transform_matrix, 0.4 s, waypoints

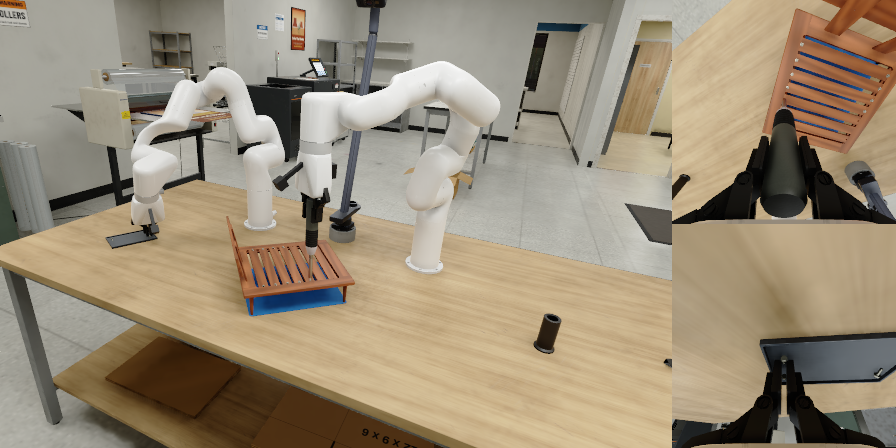R 361 -599 34, -19 -32 -93, 86 -51 0, 5. L 457 103 279, 1 -1 -100, -50 -87 0, 32. Camera 1315 540 646, -85 -37 -38, -42 91 5
right matrix: 0.476 0.858 -0.195 0.361 0.795 -0.514 -0.321 -0.599 -0.376 -0.002 -0.927 0.034; gripper: 0.005
left matrix: 0.866 -0.499 0.013 0.457 -0.499 -0.867 -0.008 0.103 0.015 0.000 -1.000 0.279; gripper: 0.032

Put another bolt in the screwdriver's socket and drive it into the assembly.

right matrix: 0.484 0.852 -0.198 0.368 0.790 -0.523 -0.319 -0.600 -0.376 -0.002 -0.927 0.035; gripper: 0.009
left matrix: 0.867 -0.499 0.013 0.457 -0.499 -0.867 -0.008 0.103 0.015 0.000 -1.000 0.279; gripper: 0.000
